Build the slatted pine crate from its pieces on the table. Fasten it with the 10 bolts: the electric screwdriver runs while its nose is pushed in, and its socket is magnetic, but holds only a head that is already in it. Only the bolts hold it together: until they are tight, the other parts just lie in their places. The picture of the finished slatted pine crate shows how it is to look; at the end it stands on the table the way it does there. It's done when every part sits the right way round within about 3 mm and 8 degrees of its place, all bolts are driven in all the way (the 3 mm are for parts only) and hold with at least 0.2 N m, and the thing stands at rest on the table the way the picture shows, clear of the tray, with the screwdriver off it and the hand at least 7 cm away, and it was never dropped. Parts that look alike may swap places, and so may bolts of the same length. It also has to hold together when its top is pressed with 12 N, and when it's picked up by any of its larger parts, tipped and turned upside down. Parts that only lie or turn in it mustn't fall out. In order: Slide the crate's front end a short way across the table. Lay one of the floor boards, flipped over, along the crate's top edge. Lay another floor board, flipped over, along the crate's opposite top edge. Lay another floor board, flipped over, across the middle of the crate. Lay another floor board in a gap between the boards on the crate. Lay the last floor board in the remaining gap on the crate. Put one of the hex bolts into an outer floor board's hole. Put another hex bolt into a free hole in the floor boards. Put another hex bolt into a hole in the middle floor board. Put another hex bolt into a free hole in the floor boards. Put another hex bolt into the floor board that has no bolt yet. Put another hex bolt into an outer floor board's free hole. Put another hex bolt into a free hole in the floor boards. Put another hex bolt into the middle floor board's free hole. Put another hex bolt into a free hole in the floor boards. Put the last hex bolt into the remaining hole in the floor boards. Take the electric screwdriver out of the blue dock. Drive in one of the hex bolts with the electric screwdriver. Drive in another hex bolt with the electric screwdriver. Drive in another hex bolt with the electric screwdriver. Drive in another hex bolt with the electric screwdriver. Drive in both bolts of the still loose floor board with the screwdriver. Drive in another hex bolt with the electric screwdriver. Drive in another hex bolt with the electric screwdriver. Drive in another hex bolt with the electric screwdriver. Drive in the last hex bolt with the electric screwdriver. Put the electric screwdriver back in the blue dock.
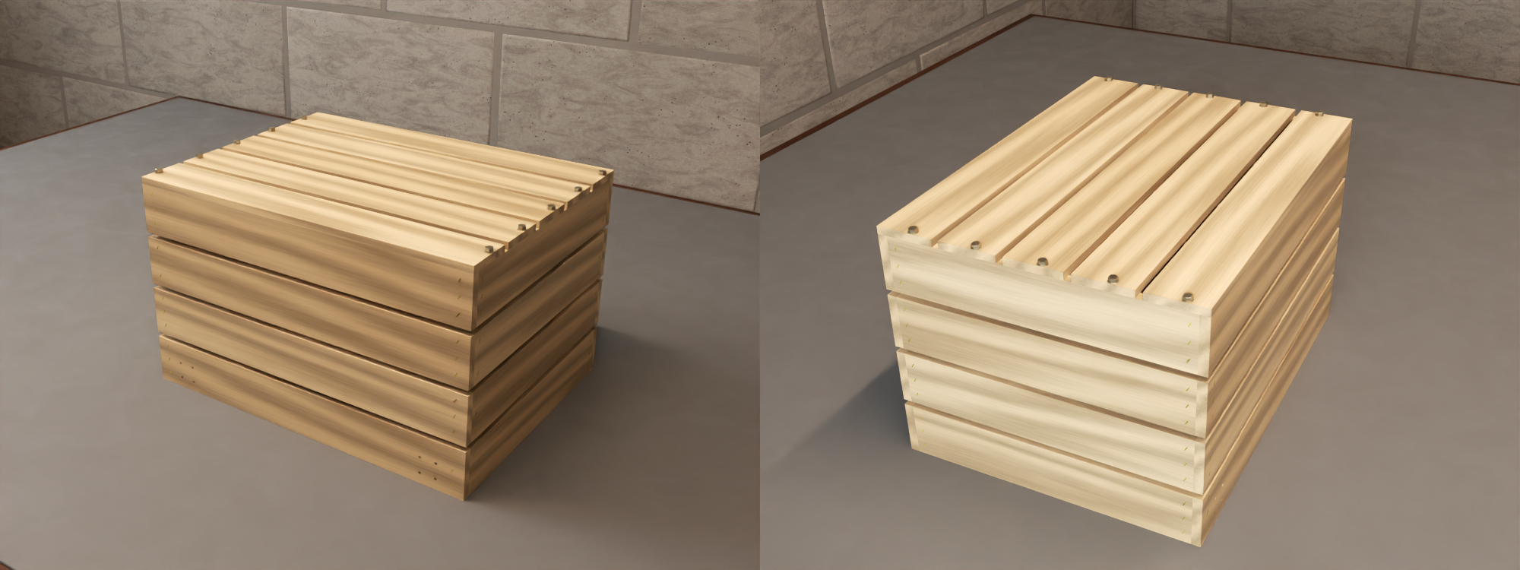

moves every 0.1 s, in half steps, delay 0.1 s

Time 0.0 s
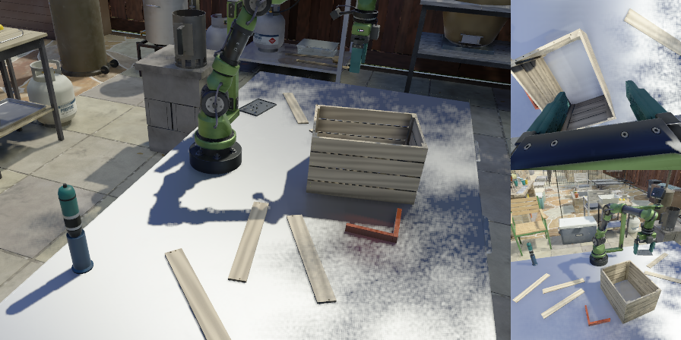C531 R580604585500600500535500594094e503557579

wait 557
R498502496500504500500
R491506490500510500500
R483514483500520500500
R475522475500532500500
R466532468500544500500
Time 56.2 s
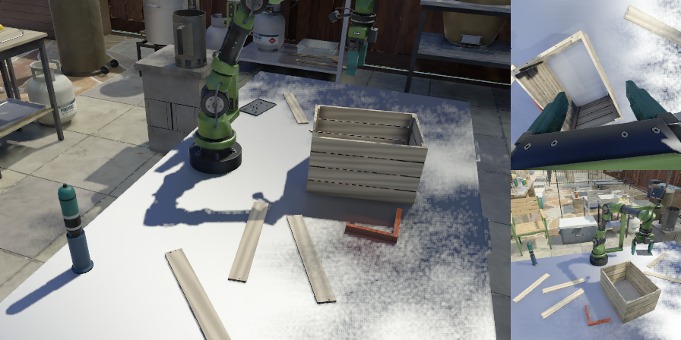C531 R575608581500600500552500585094e499556578

R462538460500554500500
R458542458500560500486
R454542462500560500500
R452542465500560500467
R452542469500562500500
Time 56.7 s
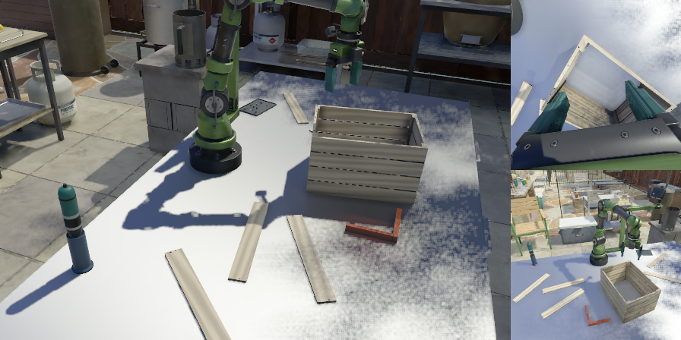C531 R564620570500600500589500545070e487553576

R452544471500562500467
R451544475500560502500
R453540477500558502500
R459534478500552500500
R467526482500540500500
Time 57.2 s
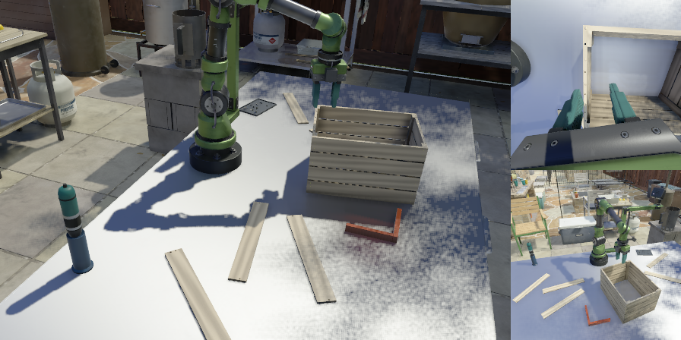C531 R551631563500600500600500494044e478552575

R477520489500528500500
R486512495500516500500
R494506496
hold
hold
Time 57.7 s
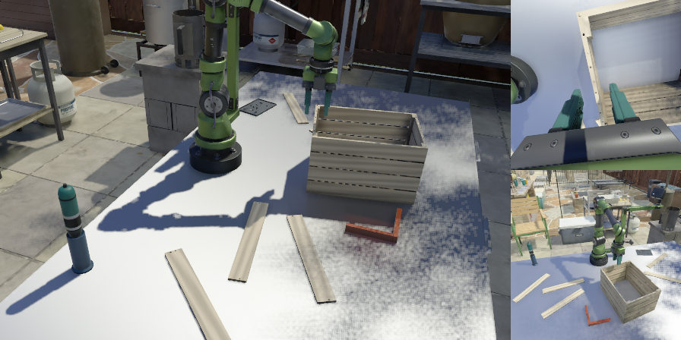C531 R549633562500600500599500484044e476552575

hold
hold
hold
hold
hold
hold
R500500500500502500500
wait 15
R500502500
R500508500
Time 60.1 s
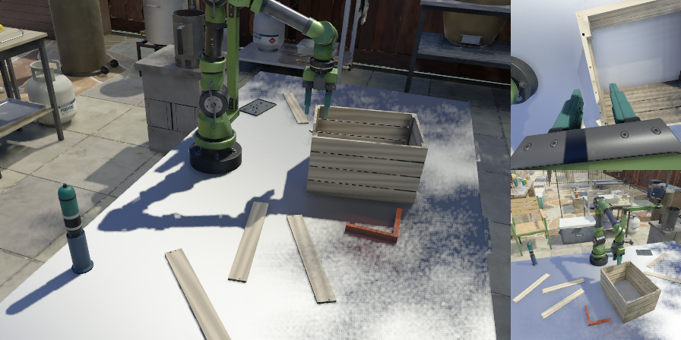C531 R549633562500600500599500483044e476552575

R498516500
R498522500
R500526500
R500528500
R500524500
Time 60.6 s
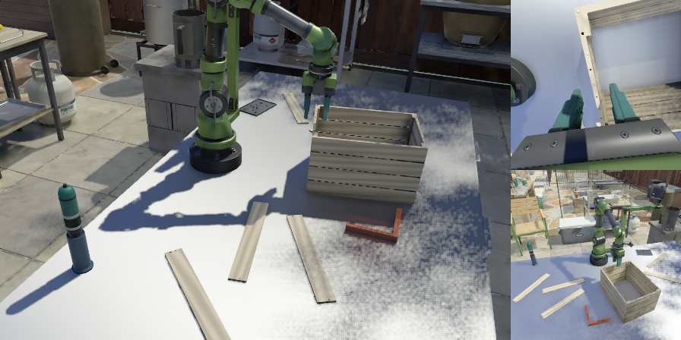C531 R549638562500600500599500483044e478552575

R498518498
R500512498
R500506500
hold
hold
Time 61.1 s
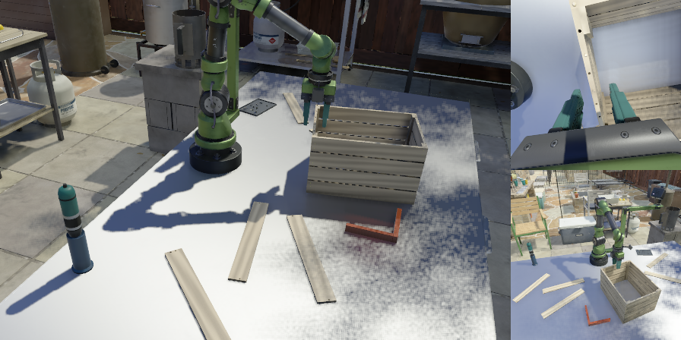C531 R549642562500600500599500483044e479552575

R500500500500500500460
R500500500500500500460
R500500500500500500460
R500500500500500500463
hold
hold
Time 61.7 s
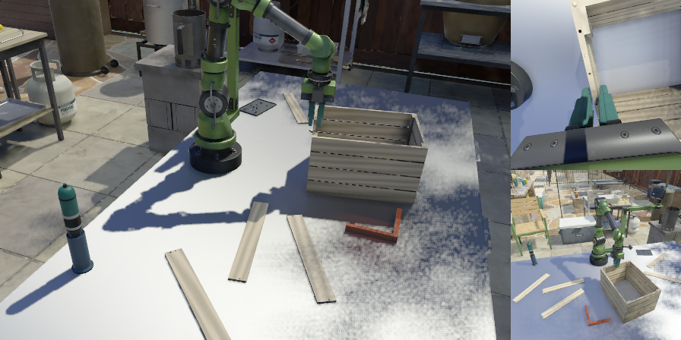C531 R549642562500600500599500483007e479552575

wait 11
R498500500
R492500502
R486500503
R478500505
R472500508
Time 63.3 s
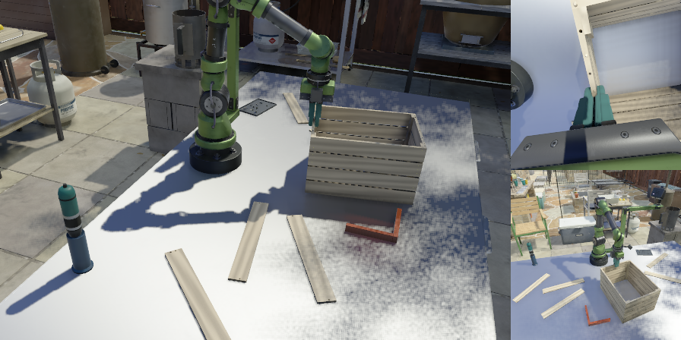C531 R546642562500600500598500483007e477552575

R470500508
R468502508
R466502508
R466502506
R472502504
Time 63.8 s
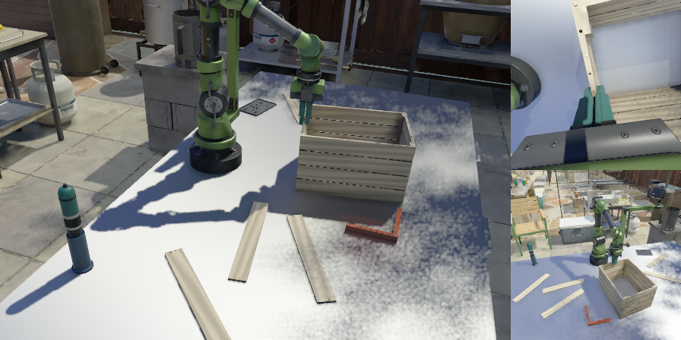C531 R539642564500600500599500483007e469552575

R476502503
R480502503
R486502501
R490502501
hold
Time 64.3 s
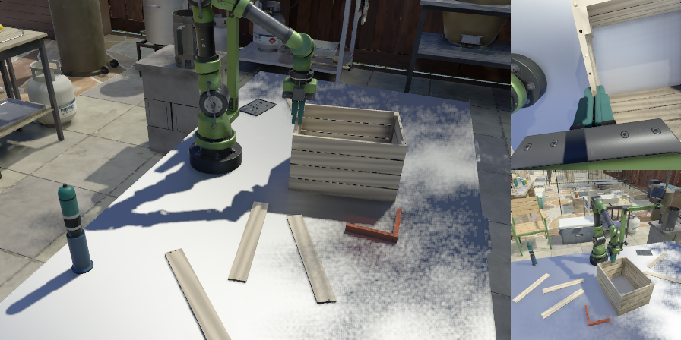C531 R535642564500600500599500484007e465552575

hold
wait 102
R496502500500500500537
hold
hold
hold
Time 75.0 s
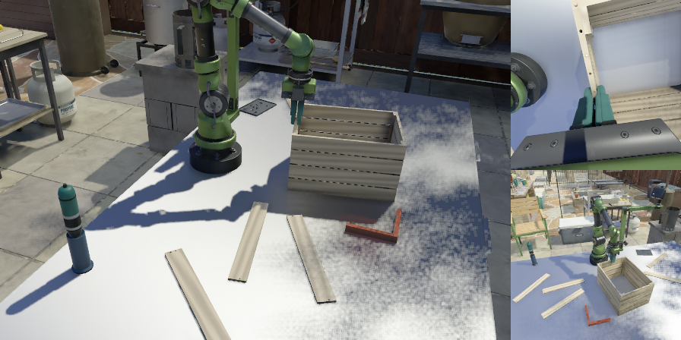C531 R534642564500600500599500484029e465552575

hold
hold
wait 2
R500498500
R500496502
R500492502
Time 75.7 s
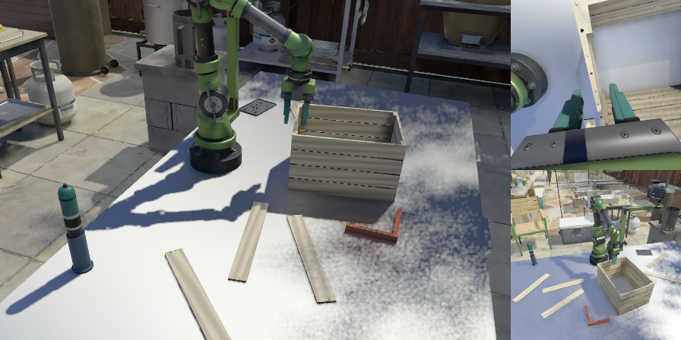C531 R534642564500600500599500483044e464552575

R500486502
R502480502
R502472500
R502472500
R502478502500498500500
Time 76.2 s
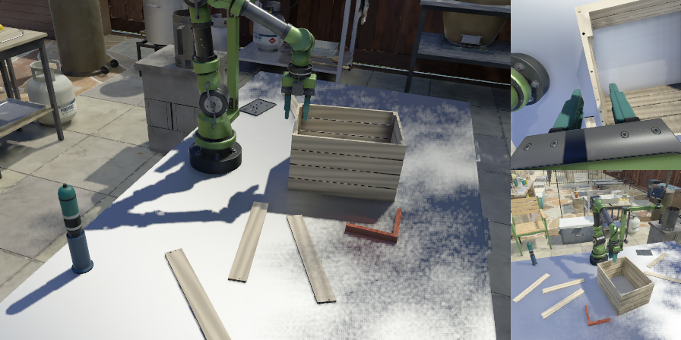C531 R535637564500600500599500484044e462552575

R506480506500492502514
R515476511500482500500
R523474519500470500520
R534474528500458500500
R542478536500450500500
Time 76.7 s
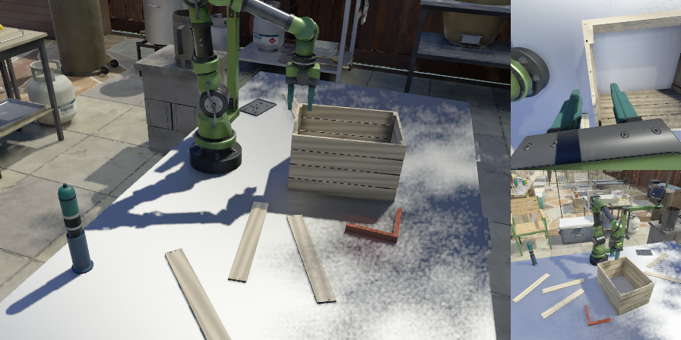C531 R540629569500600500600500505064e465552575

R546486543500444500500
R547494549500440500500
R547498553500438500500
R547500557500438500500
R545504560500438500500
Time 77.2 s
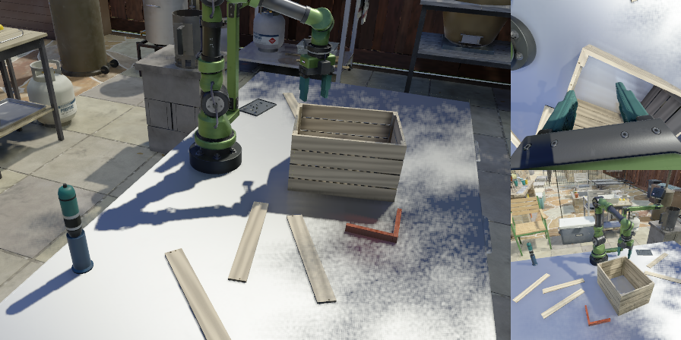C531 R552627583500600499582501558064e477552576

R542504564500438498500
R540500566502438498500
R540498570502438500500
R538504572500440500500
R532516572500442500500
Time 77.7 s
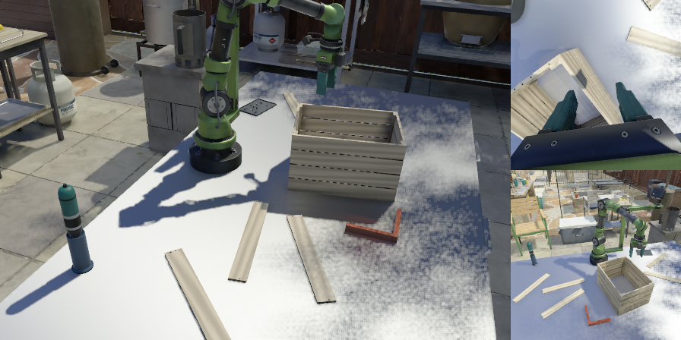C531 R563628601500600499536501593064e490553580

R526530569500446500500
R520546565502450498500
R513564559502454498500
R509574556500456500500
R507576556500458500500
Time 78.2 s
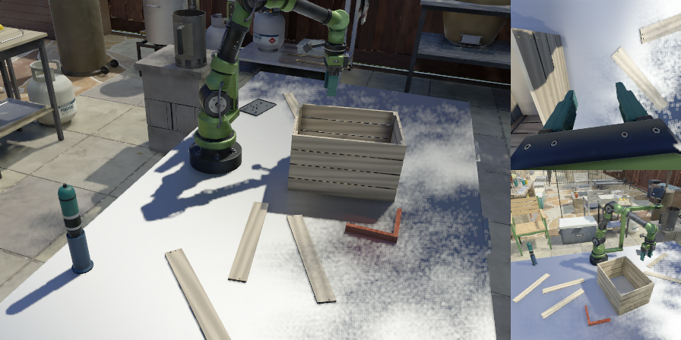C531 R567640617500600500494500600064e502558586

R505576556500460500500e542524532
R501580560502460500500
R501580558502462498500
R499580552500466498500
R498572540500472500500
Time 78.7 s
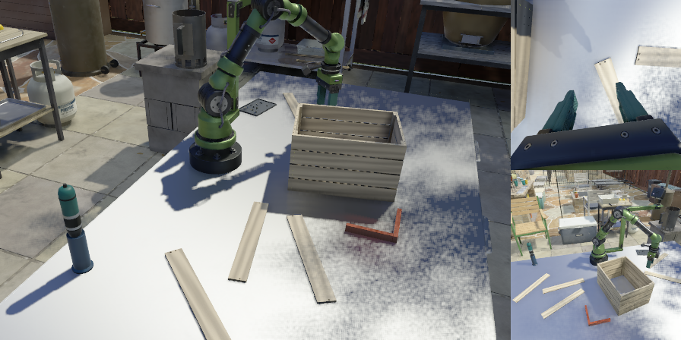C531 R568662633500600500458500591064e514566595

R500558530502480500500
R503540516502488500500
R502526506
R502514500
R500506500
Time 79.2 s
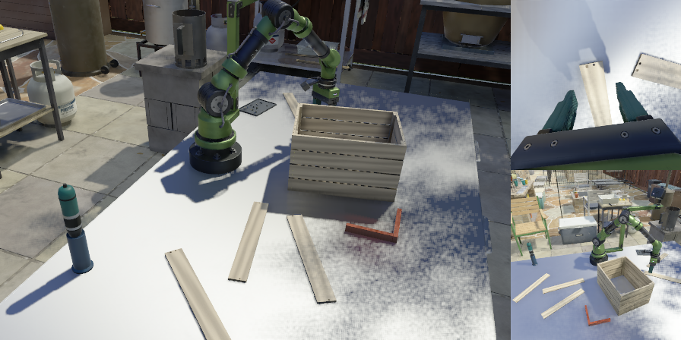C531 R568674638500600500446500584064e519571598

hold
hold
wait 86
R502506500
R502514500500500498492
R502522500
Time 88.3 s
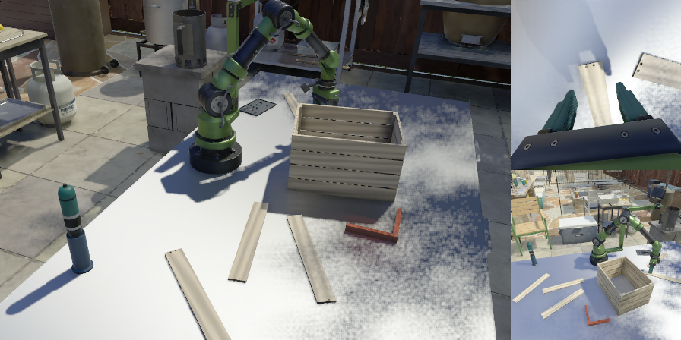C531 R568676638501600500446500584064e520571598

R502528500
R502530500
R502528502
R500520500
R498510500
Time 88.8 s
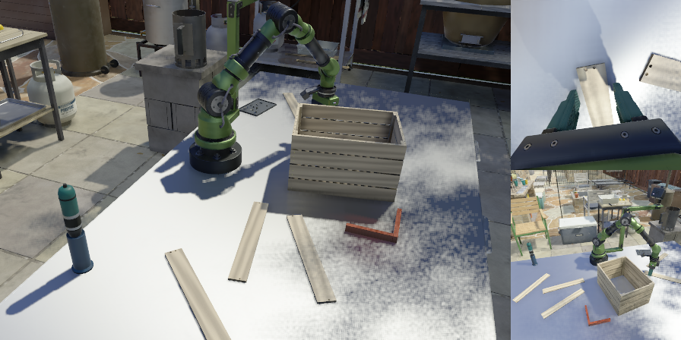C531 R568683638501600500446500584056e523574600

R498504500
R500502500
hold
R500500500500500500460
R500500500500500500460
R500500500500500500460
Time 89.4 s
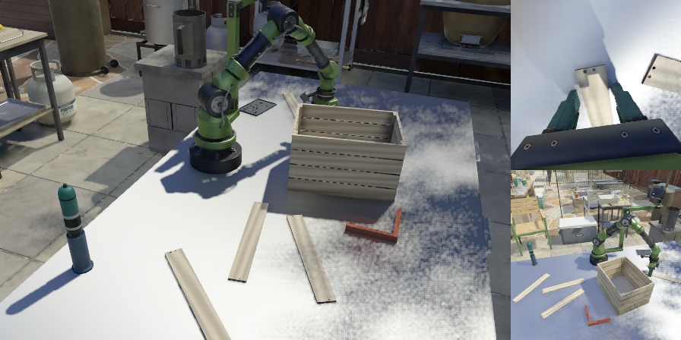C531 R568683638501600500446500584056e523574600

hold
R500500500500500500460
R500500500500500500490
R500500500500500500490
R500500500500500500490
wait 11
R500498500
R500494500
R502492500
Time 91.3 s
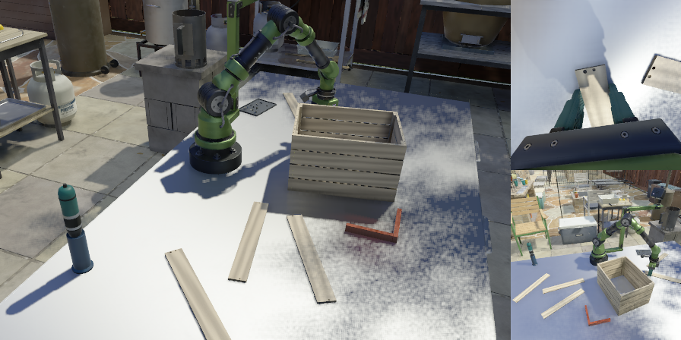C531 R568683638501600500446500584042e523574600

R502488500
R500484500
R500480502
R500474500
R500464498
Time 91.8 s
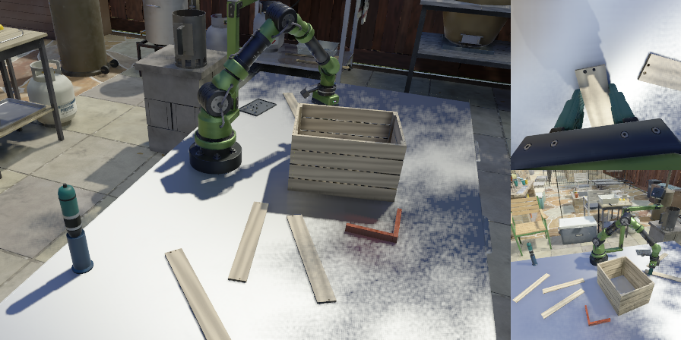C531 R568677638501600500446500584042e521572599

R502464496
R504472496500504500500
R509468489500512500500
R517456479500522500500
R522442467500532500500
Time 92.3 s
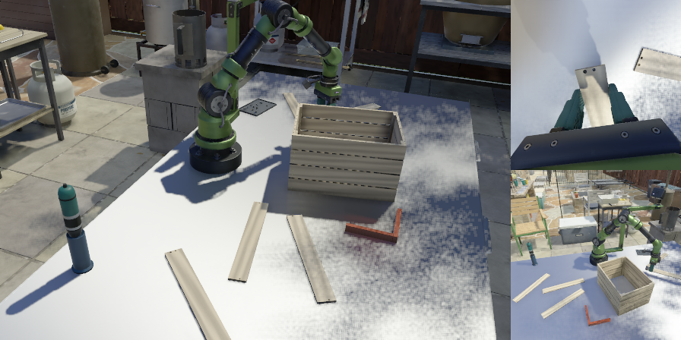C531 R570668636501600500454500589042e517568596

R526430457500542500500
R529422450500548500500
R529418448500550500500
R529416446500552500500
R529418444500552498500
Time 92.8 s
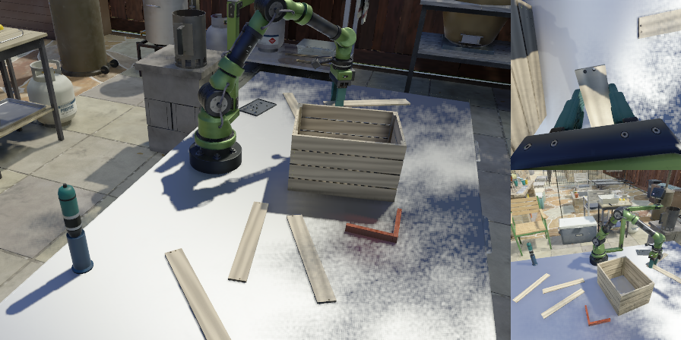C531 R578647623501600500496500600042e512563591

R527422442500552498500
R523426443500552500500
R521436441500554500500
R519454437500556500500
R518474435500558500500
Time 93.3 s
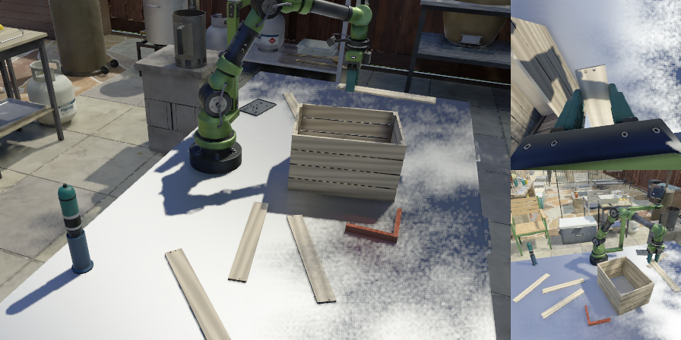C531 R585628605501600500551499586042e509561587

R519492437500558498500
R515508443500552498500
R509520453500542500500
R506528466500530500500
R503534480500518498500
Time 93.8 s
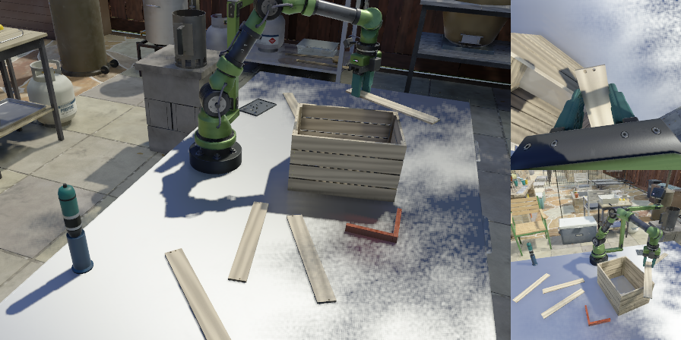C531 R588632592502600500580499560042e511562584

R502532492
R500522498
R500512502
R500508502500500500500
hold
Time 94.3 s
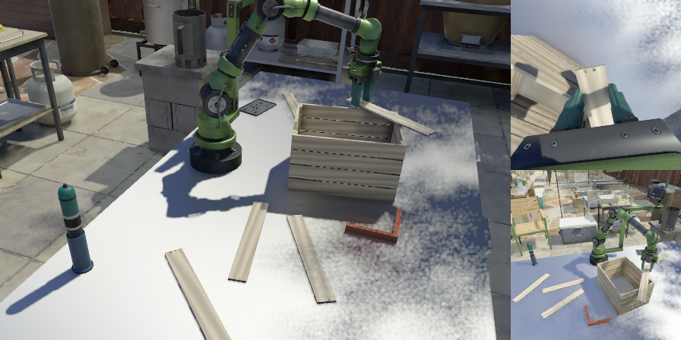C531 R588637592502600500581498558042e512562584

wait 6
R500500498500500500520
hold
R500500500
hold
hold
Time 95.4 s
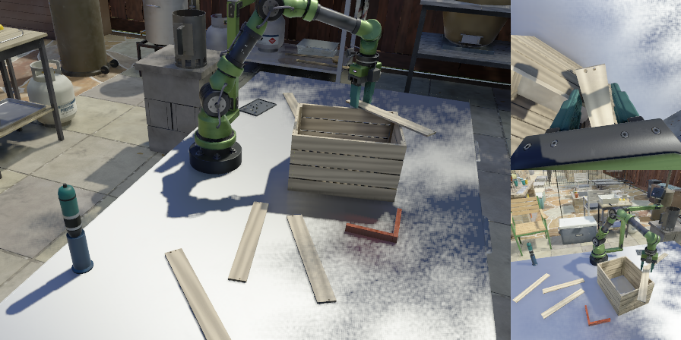C531 R588637592502600500581498558062e512562584

hold
hold
R500500500494500496500
R500500502490500493500
R500500502479500487500
R500500500469502480500
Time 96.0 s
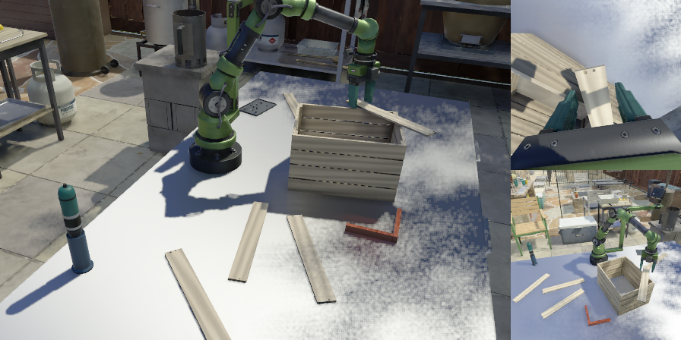C531 R588637592508599491581499558062e509561586

R498500500460502472500
R496500500454500468500
R496500502452500467500
R498498504450502467500e487500523
R498498504450502467500e503506518
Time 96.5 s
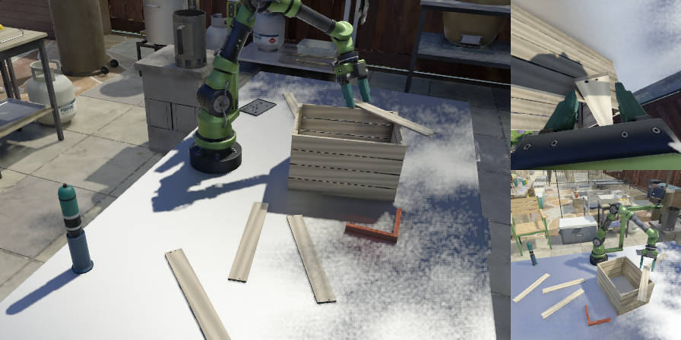C531 R588637592537578449582499558062e501559593

R500498502450502467500e515512521
R498500504450500465500e526518529
R498500502450500465500e534526532
R500498504450500465500e542534536
R500498504452500465500e548542539
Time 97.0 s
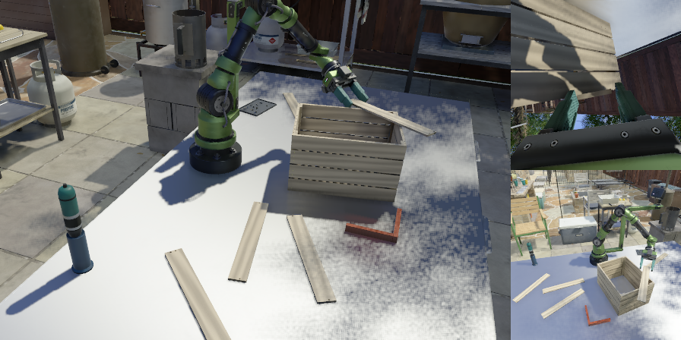C531 R587637593554537425582499558062e509565601

R500498504456500468500e546546540
R498498504461500474500e540546538
R498498504471502480500e530538528
R498500502479502487500
R500500500490500493500
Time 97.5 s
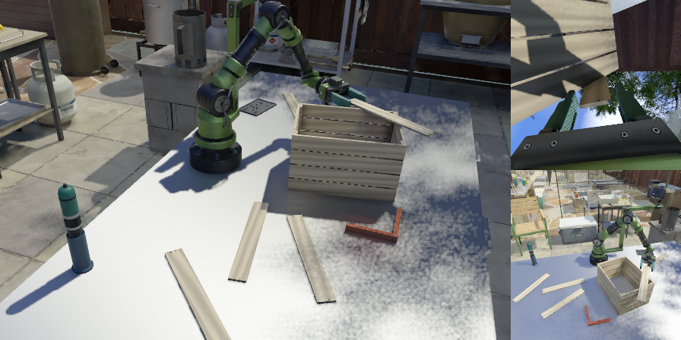C531 R586637594558500418582498558062e517575610

R500500500
hold
hold
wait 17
R500500500500500500490e506502494
R502500500
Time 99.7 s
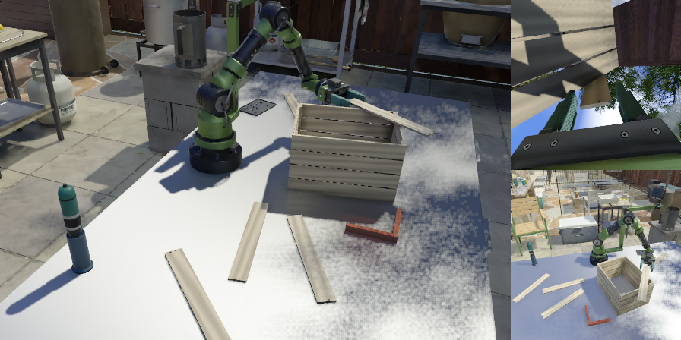C531 R586637594558498418581498558062e518575610

R502500502500500500460
R500500502500500500460
R500500500500500500460
R500500500500500500490
R500500500500500500490
R500500500500500500490
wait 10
R500498500
R500494500498500502500e504498492
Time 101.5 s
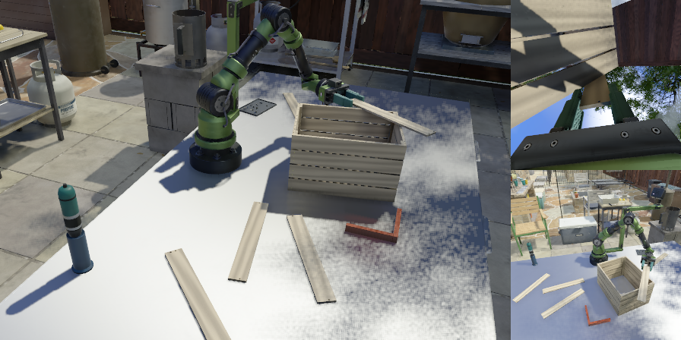C531 R587636594558498418581498558042e518575610

R500490498
R500484498491500513500e499492486
R502476502481500525500
R500474500470502542500e491488490
R500474500461502554500
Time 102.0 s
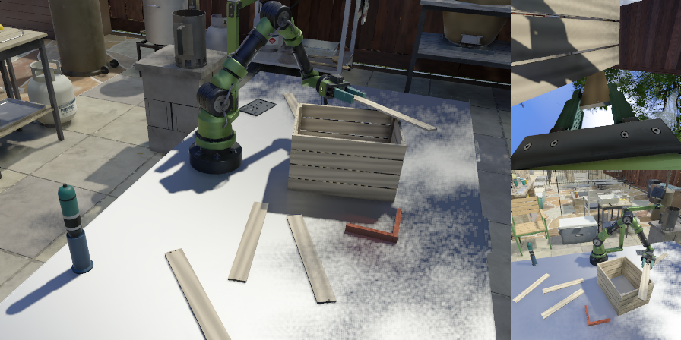C531 R587632594558498419580521556042e517573607

R500478498454502565500e490490495
R500484502450502573500e496494492
R500490500448502575500
R502492500446502575500e500498496
R502494500446502575500
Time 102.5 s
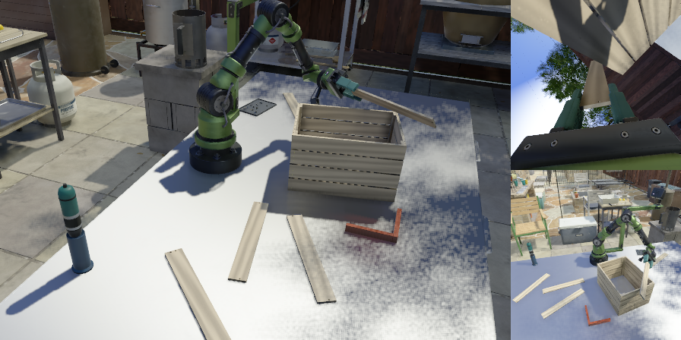C531 R587627594558497419538589524042e516571605

R500496500448502575500e502500498
R498498500448502575500
R500500498446502575500e500500500
R500504500446502575500e504502498
R500506500448502575500
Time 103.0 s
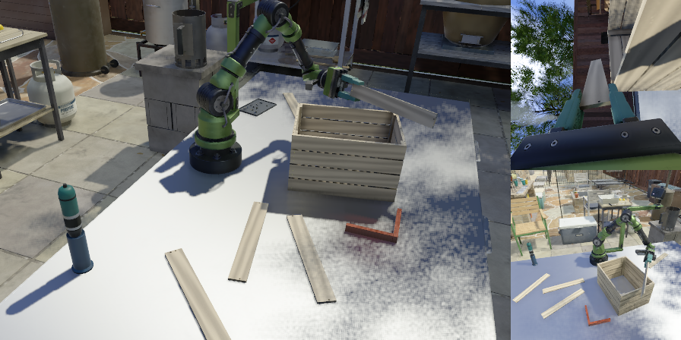C531 R587628594559497419470592475042e516571605

R500508500448502575500e504504502
R500510500446502575500
R500514498446502575500e504506506
R498520502450502573500e510508501
R500522502456502565500
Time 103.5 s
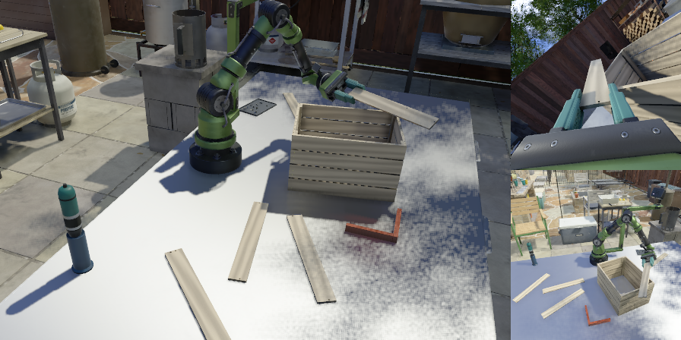C531 R587631594559498419426540445042e517573606

R500522502463502554500
R500518500474500537500
R500516498485500523500
R500514500493500510500
R500512502
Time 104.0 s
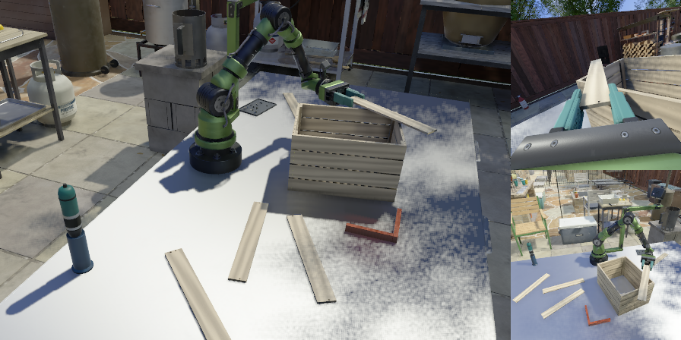C531 R587636594559498419419502441042e518575609

R500508500500500500500
R500504498
R500502498
hold
hold
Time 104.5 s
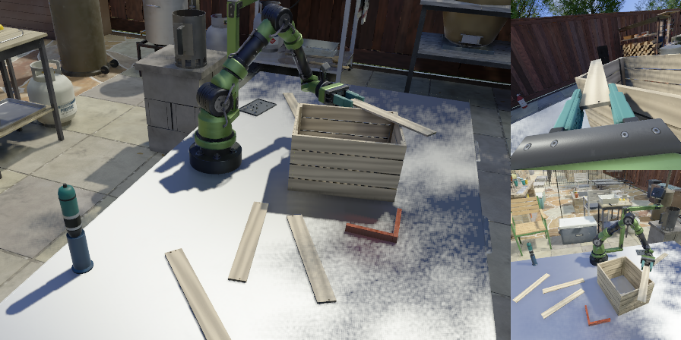C531 R587637594559498419419502441042e519576609

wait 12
R500502500500500500520
hold
hold
R500500500
hold
hold
R500500500504500502500
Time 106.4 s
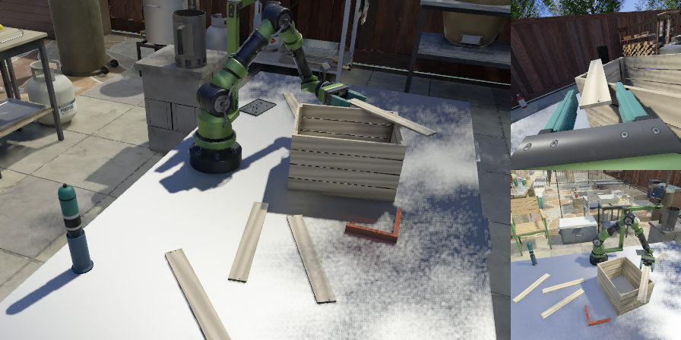C531 R587638594559498419419502441062e519576609

R500498500508500506500
R500494500515500511504
R500494500525500519500
R500492500535500524500
R500486500542498530500
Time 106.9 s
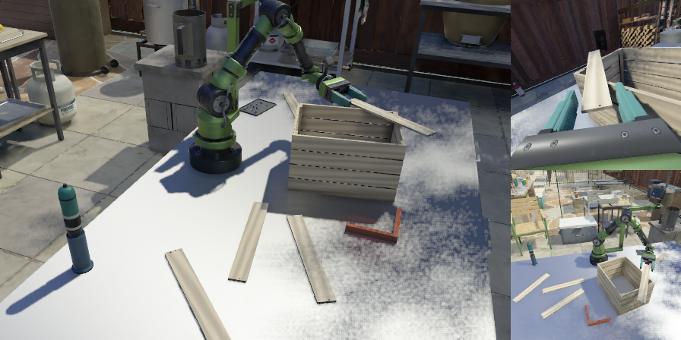C531 R587636594558521421419502441062e515569600

R500482500546498532504e464456428
R500480500548500533500
R500478500548500531500
R500474500546502530500
R500472500545506522500
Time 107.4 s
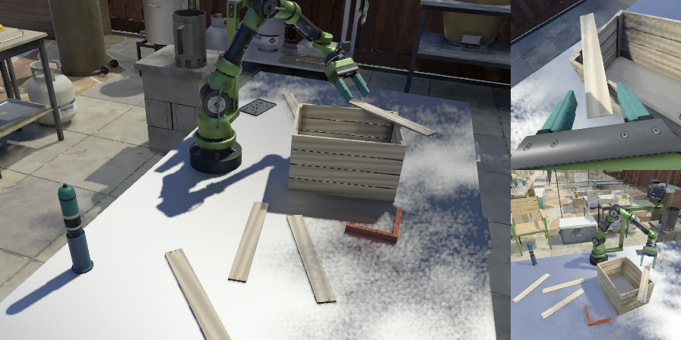C531 R587630594542570443418503443066e506559584

R500474500543516512503
R500476500538526502500
R500480500534538492494
R500482500531548484500
R502486498529552482500
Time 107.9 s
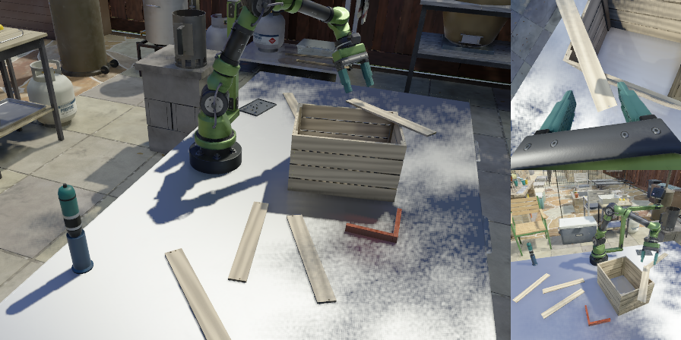C531 R587624594532585458407520471069e503558580

R504490496527552482504
R502496496525554483500
R502500496525554485500
R502500498525554487500
R500500498523554487500
